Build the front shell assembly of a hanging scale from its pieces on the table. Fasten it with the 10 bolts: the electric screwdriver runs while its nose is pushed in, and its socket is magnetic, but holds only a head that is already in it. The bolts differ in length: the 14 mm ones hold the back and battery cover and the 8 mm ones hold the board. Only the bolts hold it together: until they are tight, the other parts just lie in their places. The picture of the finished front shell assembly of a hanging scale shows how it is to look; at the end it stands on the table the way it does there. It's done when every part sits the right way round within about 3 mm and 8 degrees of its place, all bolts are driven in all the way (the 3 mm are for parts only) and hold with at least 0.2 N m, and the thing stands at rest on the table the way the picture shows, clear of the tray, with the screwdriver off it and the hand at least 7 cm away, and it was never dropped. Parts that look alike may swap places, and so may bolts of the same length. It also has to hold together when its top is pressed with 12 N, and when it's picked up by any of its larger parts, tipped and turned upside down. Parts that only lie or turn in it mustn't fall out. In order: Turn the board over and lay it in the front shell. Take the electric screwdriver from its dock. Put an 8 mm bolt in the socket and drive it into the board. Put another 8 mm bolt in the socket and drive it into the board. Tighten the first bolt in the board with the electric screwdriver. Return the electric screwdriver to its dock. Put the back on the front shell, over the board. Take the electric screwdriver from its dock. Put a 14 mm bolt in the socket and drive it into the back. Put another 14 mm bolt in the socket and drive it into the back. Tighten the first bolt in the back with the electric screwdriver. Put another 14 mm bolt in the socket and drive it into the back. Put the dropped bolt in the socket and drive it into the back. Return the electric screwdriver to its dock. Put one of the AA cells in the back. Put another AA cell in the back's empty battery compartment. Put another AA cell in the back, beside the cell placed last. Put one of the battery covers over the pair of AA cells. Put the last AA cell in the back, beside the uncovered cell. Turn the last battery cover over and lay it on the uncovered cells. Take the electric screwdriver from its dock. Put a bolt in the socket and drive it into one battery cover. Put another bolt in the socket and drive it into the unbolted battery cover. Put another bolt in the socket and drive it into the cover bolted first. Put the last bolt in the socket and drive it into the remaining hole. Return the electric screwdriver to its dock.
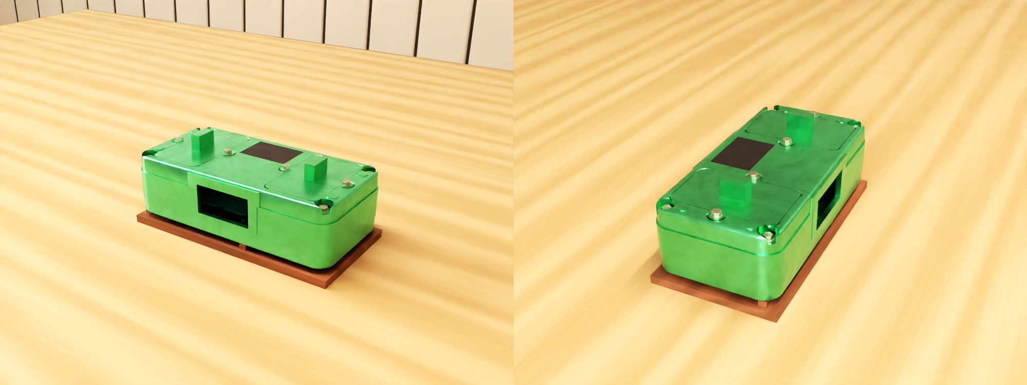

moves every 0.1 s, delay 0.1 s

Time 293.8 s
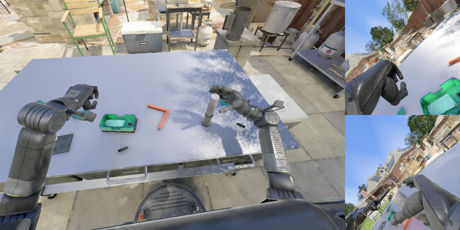C553 R551597344401492488489481598096t515487623i521605624m504606625r487607622l472605602e591623251 L420600345496588547489546412001t518465607i518442608m506457574r490460566l479461559e393614242 E493550

R519492500
R509495500
hold
hold
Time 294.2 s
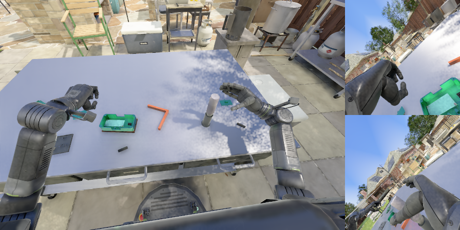C553 R560594344401492488489481598096t515487623i521605624m504606625r487607622l472605602e595621252 L420600345496588547489546412001t518465607i518442608m506457574r490460566l479461559e393614242 E493550

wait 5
Lt500501502i500498503m500500502
Lt500510510i499488512m499499512
Lt500525517i500472517m498484536
Lt499537514i503461512m499454546
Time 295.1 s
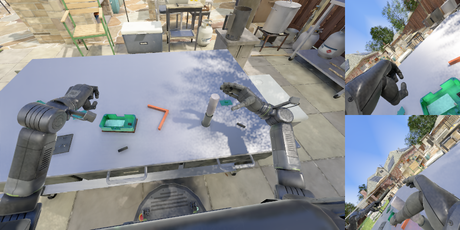C553 R560594344401492488489481598096t515487623i521605624m504606625r487607622l472605602e595621252 L420600345496588547489546412003t518466608i518440610m506457575r490460566l479461559e393614242 E493550

Lt498535506i504468503m499442535
Lt500518501i505483499m502455514
Lt499509499m502480502
Lt499504499i502498500m501492500
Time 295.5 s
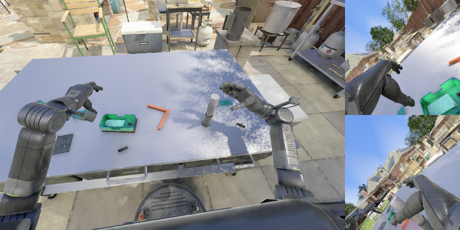C553 R560594344401492488489481598096t515487623i521605624m504606625r487607622l472605602e595621252 L420600345496588547489546412089t516506625i521398625m504407626r490460566l479461559e393614242 E493550

hold
Lm500498499
hold
hold
hold
